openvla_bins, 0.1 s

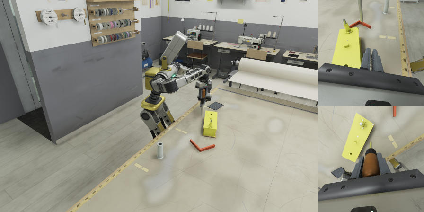R 327 -73 1556, 4 88 47, -88 25 -39, 33. L 362 -3 1765, -35 78 -52, -85 -3 53, 6. Base. Camera 982, 1 -88 -48

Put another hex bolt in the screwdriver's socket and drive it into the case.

133 138 121 127 129 125 0 141 122 141 136 146 116 20 128 128 128
